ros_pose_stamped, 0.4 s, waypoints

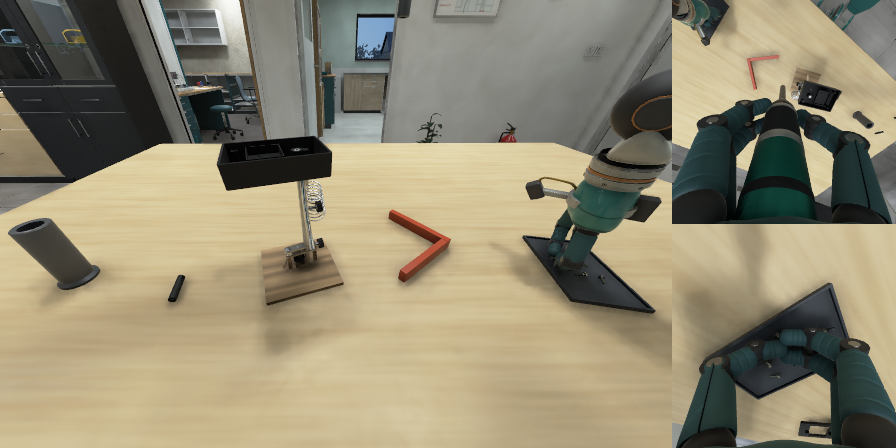R 469 -378 4, 2 -12 -99, 77 -63 9, 0, tips 0 -6 128, 12 4 130, -12 3 130. L 461 -56 425, 0 0 -100, -51 86 0, 23, tips 0 20 144, 12 -21 146, -12 -20 146. Base. Head 0 35. Camera 195 0 273, 82 0 -58, 0 -100 0
right_pose: {position: {x: 0.4692, y: -0.3777, z: 0.0044}, orientation: {x: 0.902, y: 0.427, z: -0.015, w: 0.059}}
right_gripper: {position: 0.0000}
right_thumb: {thumb_x: 0.0000, thumb_y: -0.0055, thumb_z: 0.1284}
right_index: {index_x: 0.0115, index_y: 0.0044, index_z: 0.1295}
right_middle: {middle_x: -0.0115, middle_y: 0.0034, middle_z: 0.1296}
left_pose: {position: {x: 0.4610, y: -0.0564, z: 0.4250}, orientation: {x: 0.264, y: -0.965, z: -0.002, w: 0.001}}
left_gripper: {position: 0.0231}
left_thumb: {thumb_x: 0.0000, thumb_y: 0.0196, thumb_z: 0.1440}
left_index: {index_x: 0.0115, index_y: -0.0211, index_z: 0.1460}
left_middle: {middle_x: -0.0115, middle_y: -0.0200, middle_z: 0.1458}
base: {forward: 0.0000, left: 0.0000, turn_left: 0.000}
head: {pan: 0.001, tilt: 0.613}

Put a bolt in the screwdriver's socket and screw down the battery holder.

right_pose: {position: {x: 0.4692, y: -0.3776, z: 0.0181}, orientation: {x: 0.902, y: 0.427, z: -0.014, w: 0.060}}
right_thumb: {thumb_x: 0.0000, thumb_y: -0.0042, thumb_z: 0.1274}
right_index: {index_x: 0.0115, index_y: 0.0029, index_z: 0.1293}
right_middle: {middle_x: -0.0115, middle_y: 0.0023, middle_z: 0.1290}
left_pose: {position: {x: 0.4612, y: -0.0556, z: 0.4260}, orientation: {x: 0.264, y: -0.965, z: -0.002, w: 0.001}}
left_gripper: {position: 0.0083}
left_thumb: {thumb_x: 0.0000, thumb_y: -0.0049, thumb_z: 0.1328}
left_index: {index_x: 0.0115, index_y: 0.0008, index_z: 0.1370}
left_middle: {middle_x: -0.0115, middle_y: -0.0020, middle_z: 0.1388}
base: {forward: 0.0001, left: 0.0000, turn_left: 0.000}
